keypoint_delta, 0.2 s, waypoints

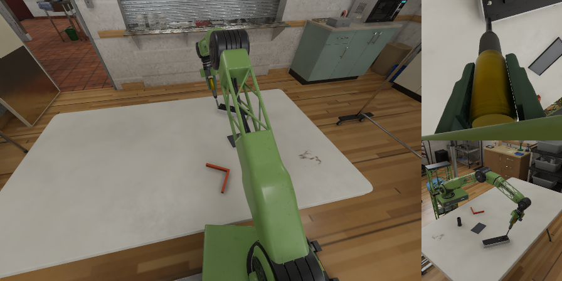R 16 566 984, 23 93 -29, 93 -30 -23, 34. Base. Head 2 48. Camera 747, 0 74 67, 100 0 0

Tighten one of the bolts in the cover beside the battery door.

R500500500509497498491503502
